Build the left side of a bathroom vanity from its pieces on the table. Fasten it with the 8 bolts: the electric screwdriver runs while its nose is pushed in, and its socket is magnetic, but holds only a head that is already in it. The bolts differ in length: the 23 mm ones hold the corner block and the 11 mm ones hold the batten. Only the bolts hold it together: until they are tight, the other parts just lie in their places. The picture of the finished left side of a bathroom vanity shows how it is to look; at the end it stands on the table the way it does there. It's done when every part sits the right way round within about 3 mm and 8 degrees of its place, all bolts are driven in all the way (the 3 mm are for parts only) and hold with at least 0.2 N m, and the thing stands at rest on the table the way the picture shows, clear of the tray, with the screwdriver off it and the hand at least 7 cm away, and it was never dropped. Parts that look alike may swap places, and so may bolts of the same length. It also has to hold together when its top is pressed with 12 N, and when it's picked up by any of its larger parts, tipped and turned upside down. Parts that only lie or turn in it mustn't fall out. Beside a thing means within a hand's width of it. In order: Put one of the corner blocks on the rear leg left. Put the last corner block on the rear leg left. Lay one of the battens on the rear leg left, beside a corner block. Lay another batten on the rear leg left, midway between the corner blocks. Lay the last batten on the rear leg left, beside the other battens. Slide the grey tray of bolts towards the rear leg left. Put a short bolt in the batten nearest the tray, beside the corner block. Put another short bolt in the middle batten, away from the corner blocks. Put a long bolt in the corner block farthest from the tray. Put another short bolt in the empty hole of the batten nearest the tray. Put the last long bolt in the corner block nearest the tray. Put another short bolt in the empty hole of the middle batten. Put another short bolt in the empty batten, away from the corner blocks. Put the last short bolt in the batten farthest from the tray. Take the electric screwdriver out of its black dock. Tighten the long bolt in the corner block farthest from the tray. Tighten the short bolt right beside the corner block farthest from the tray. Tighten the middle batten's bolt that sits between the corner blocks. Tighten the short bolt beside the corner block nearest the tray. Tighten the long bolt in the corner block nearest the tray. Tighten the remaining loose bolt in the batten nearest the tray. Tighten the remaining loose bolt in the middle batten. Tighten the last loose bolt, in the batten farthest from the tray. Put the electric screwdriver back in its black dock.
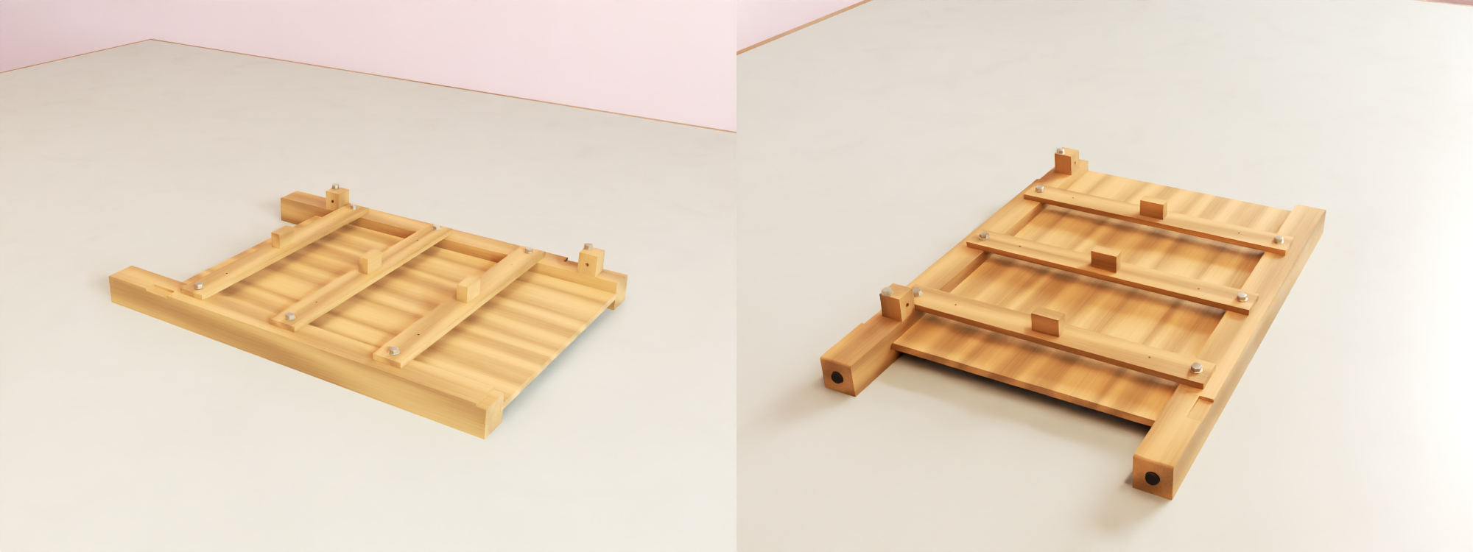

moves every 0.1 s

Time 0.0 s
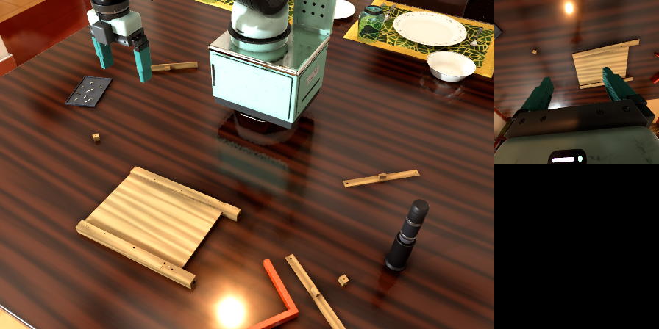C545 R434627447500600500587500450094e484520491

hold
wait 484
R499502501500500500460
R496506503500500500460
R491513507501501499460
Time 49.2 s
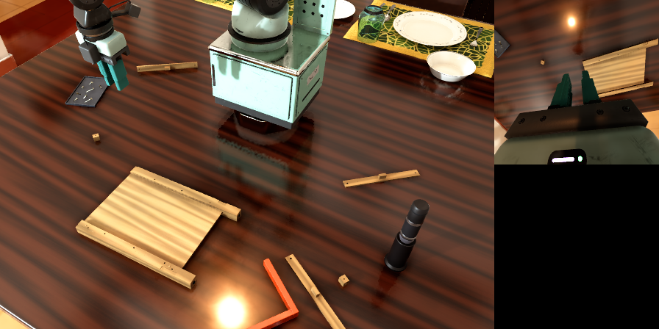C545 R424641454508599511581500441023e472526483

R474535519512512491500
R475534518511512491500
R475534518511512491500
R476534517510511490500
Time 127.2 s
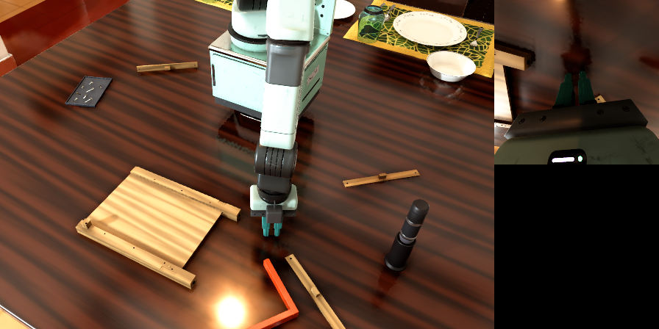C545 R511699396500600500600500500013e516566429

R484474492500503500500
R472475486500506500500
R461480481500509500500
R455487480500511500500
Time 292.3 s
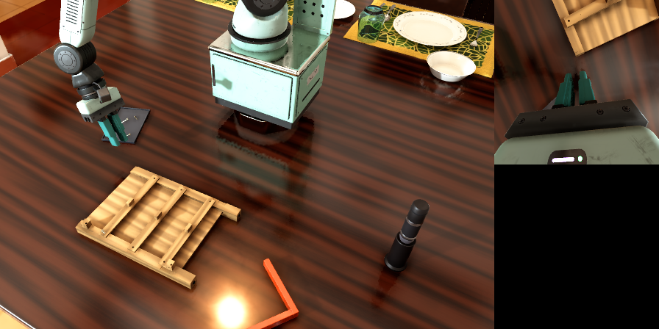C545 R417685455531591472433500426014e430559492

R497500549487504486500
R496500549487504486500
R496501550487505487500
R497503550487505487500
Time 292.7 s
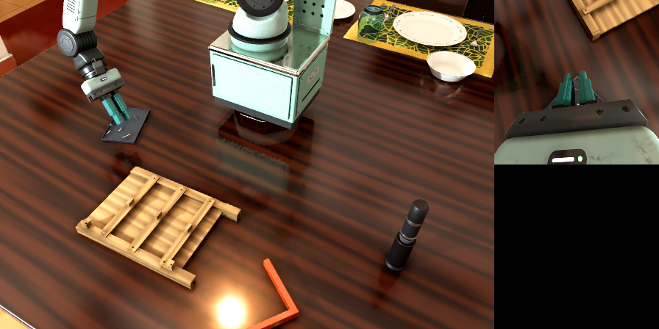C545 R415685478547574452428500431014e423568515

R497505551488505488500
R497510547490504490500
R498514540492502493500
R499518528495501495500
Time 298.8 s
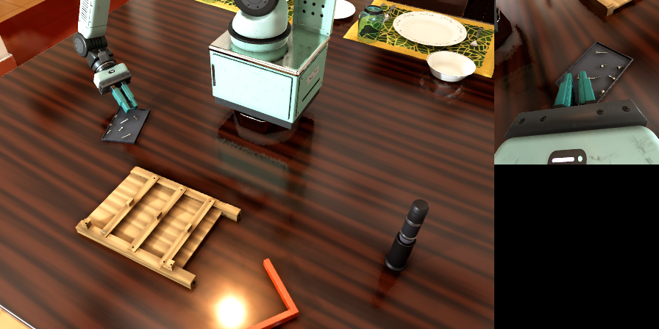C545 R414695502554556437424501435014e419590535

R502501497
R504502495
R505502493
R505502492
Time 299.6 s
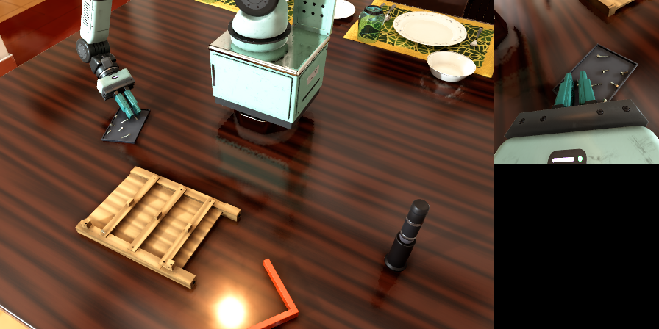C545 R417698498554556437424501435014e418590533

R500503501
R499502500500500500486
hold
hold
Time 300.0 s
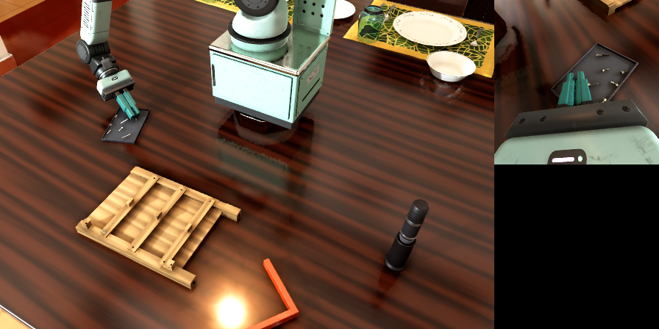C545 R416699498554556437424501435006e418591533

hold
hold
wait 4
Re499500494
hold
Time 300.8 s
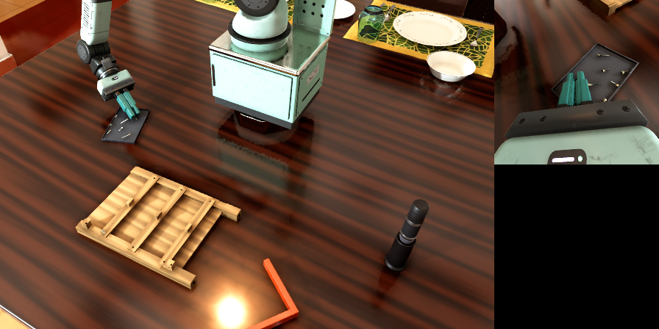C545 R416699498554556437424501435006e418591533

hold
hold
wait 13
R501497500
R501491500
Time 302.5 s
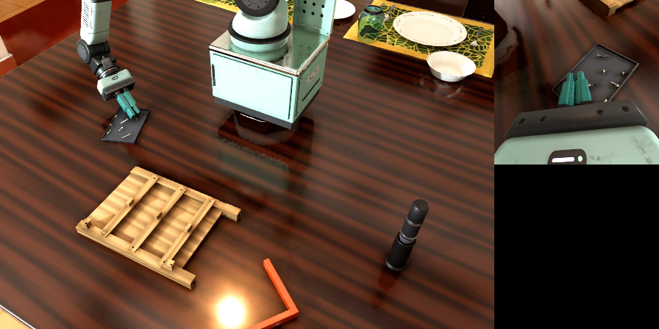C545 R417698498554556437424501435006e418591532

R503482496501498502500
R506473489503493503500
R511473480506487506500
R514479474509481510500
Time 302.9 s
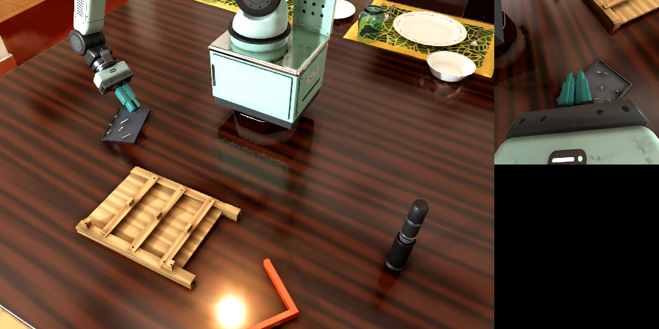C545 R420688493557563448432500426006e420579525

R516486470510478512500
R516491469510477514500
R517495470508477515500
R517497471507476515500
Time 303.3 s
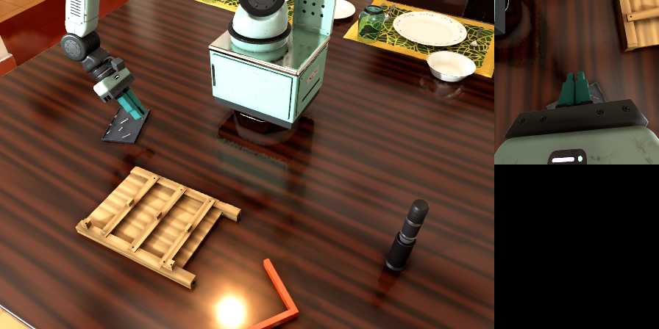C545 R427685480555580477460500408006e425564505

R518498471506476515500
R517499472504477516500
R517499472502477517500
R517499472501477516500
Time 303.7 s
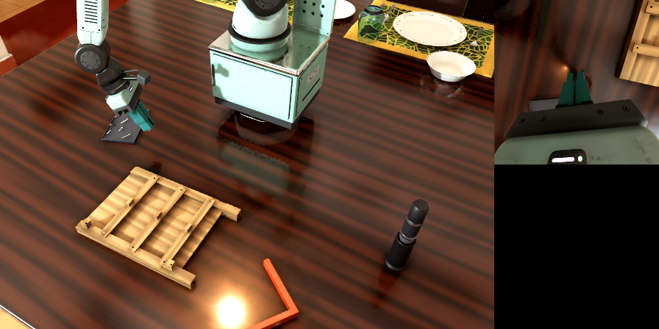C545 R434684468538592498494500400006e435555486

R517499472500478516500
R516500473499478516500
R516500473497477516500
R517500473496477516500
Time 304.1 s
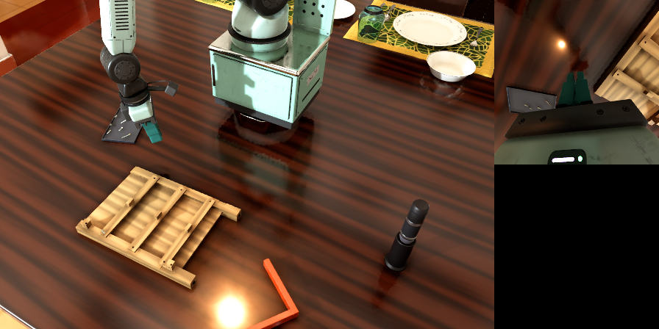C545 R441684457516599504527500404006e447549471

R518499472494477516500
R518499473493477515500
R517500473492477515500
R516501473491477514500
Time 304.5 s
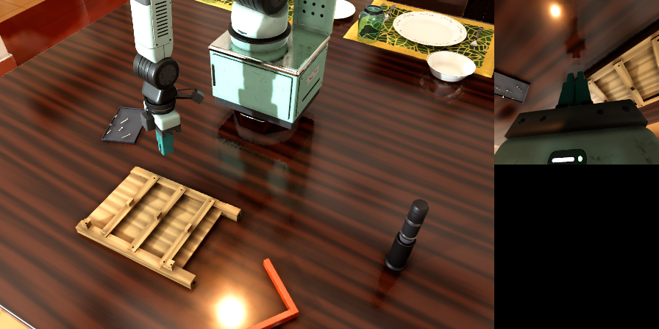C545 R448684445493600495557500418006e461545460

R516501473489478513500
R516502473488477512500
R516505472488478510500
R516508470489480508500
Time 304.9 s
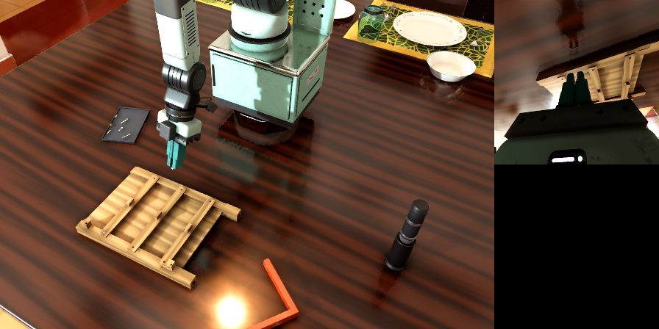C545 R455686433482595475581499441006e470547451

R514512474491485506500
R510515482494491504500
R506514490497496502500
R502510496
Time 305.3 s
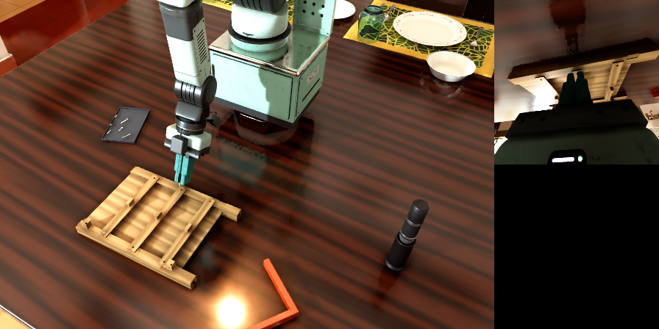C545 R459691426481592466587500451006e472555443

R500507499
R500504499
R500502500
hold
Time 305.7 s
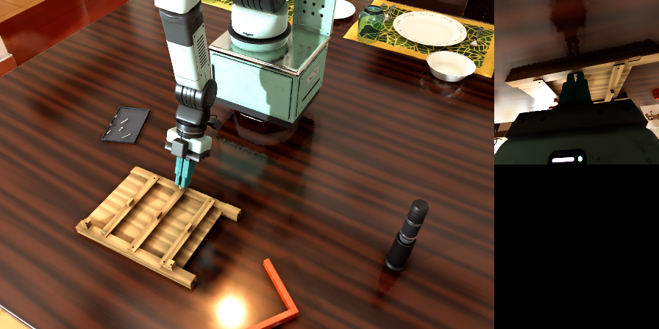C545 R459693426481592465587500451006e471557442

hold
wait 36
R501501500
R502503500
R501503500
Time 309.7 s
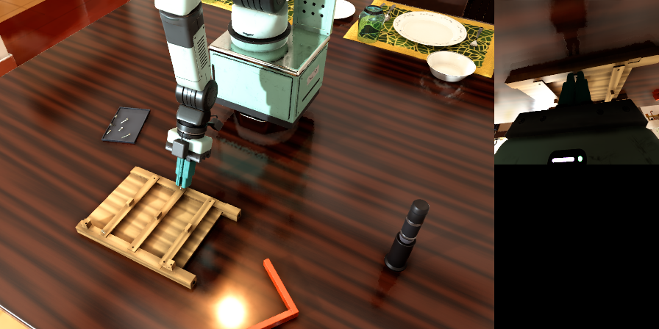C545 R459694426481592466587500451006e471558442

R500503500
R500503500
R500503500
R500502500
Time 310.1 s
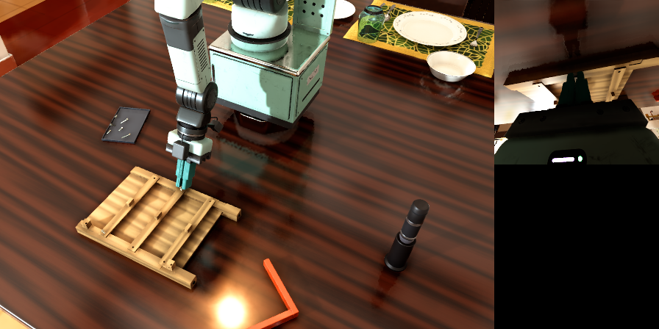C545 R459695426481592466587500451006e471559441

hold
R501501501
R501502501
hold
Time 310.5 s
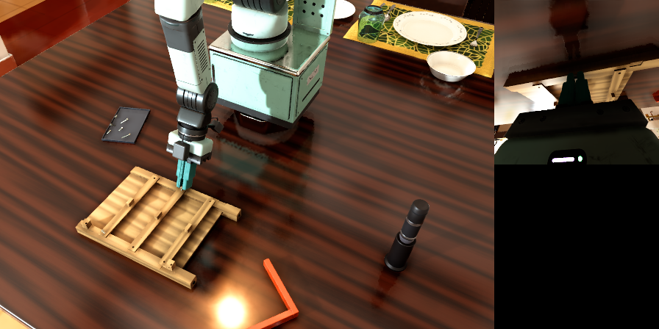C545 R459695427481592466587500451006e471560440

hold
hold
hold
hold
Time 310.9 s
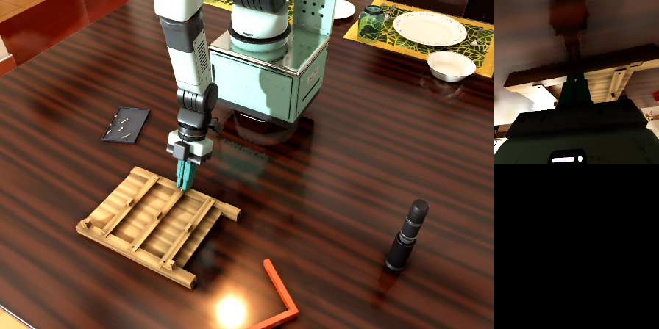C545 R459695427481592466587500451006e471560440

hold
hold
hold
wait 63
R500500500500500500515
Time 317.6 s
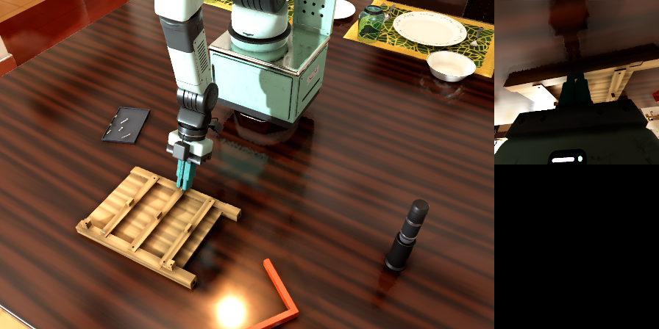C545 R459695427481592466587500451006e471560440

R500500500500500500507
hold
hold
R500499500
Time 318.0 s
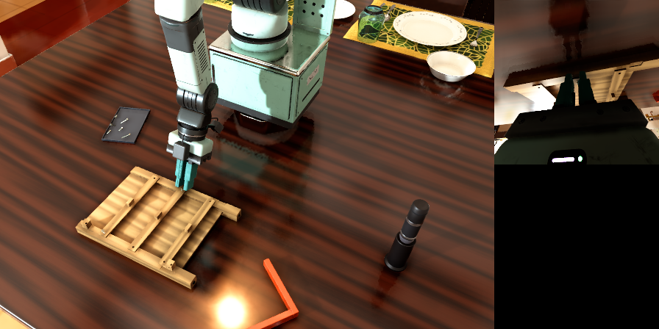C545 R459695427481592466587500451013e471560440

R500494500
R499488501
R493481508
R484478516499501501500
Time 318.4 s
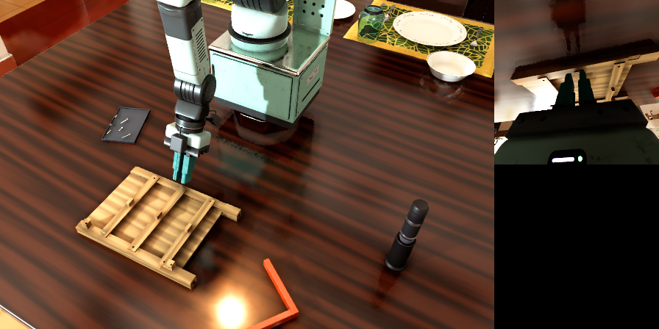C545 R458691428481592466587500451013e471555444

R473482526497503502500
R464489533495505502500
R459495538495505503500
R459498537495505503504
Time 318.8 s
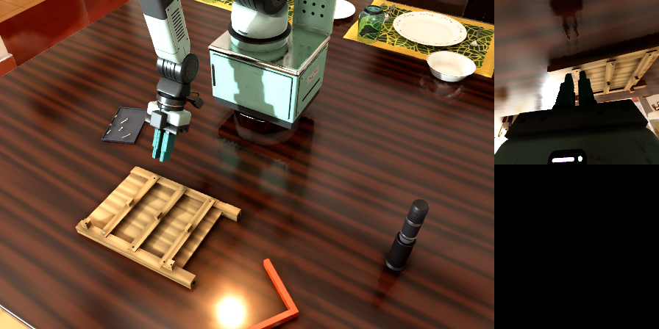C545 R442685443475589461584500446013e459552455

R461500538495506503500
R463501541495506504497
R465502543495506504500
R467501544494506504500
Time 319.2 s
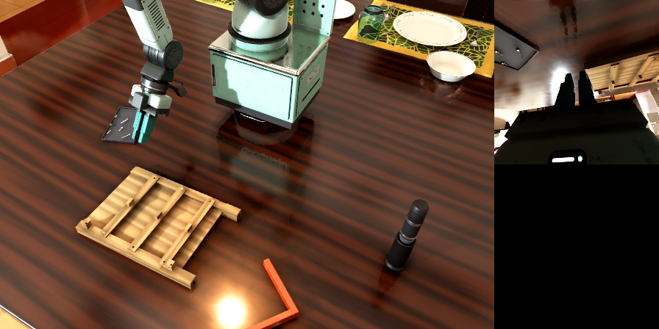C545 R427686460467584457579499438014e443555468

R470500546494506505500
R473500548495506505500
R476502550495506505500
R478505548495505504500
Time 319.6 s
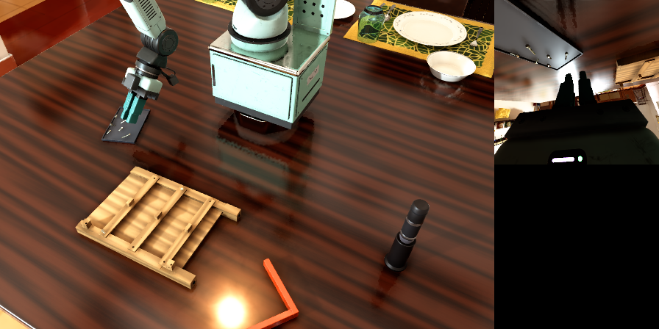C545 R416686480458578454573500432014e431561485

R478509545496505504500
R479514540497504503500
R485517528498503502500
R491518516
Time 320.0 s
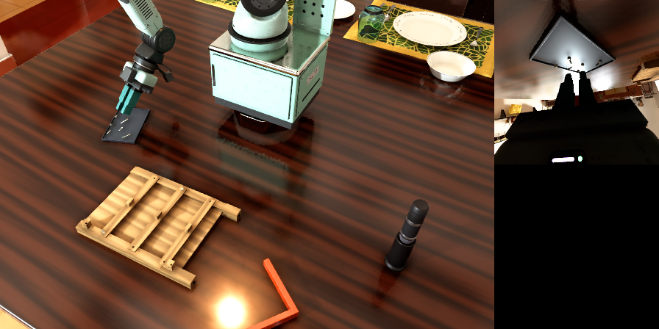C545 R409692495452574453570499428014e423570499

R496514506
R499509502
R499506500
R500504500
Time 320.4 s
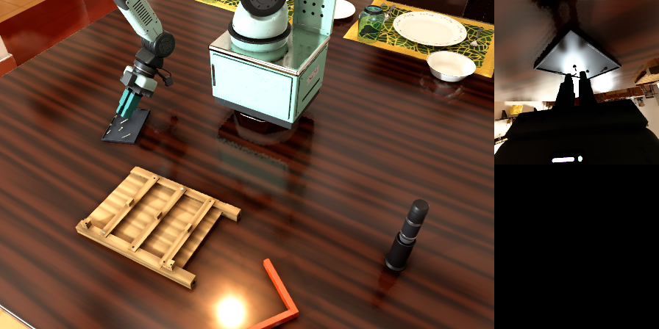C545 R408695496452574453570499428014e420575501

hold
R500501500
hold
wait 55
R500501500500501501500
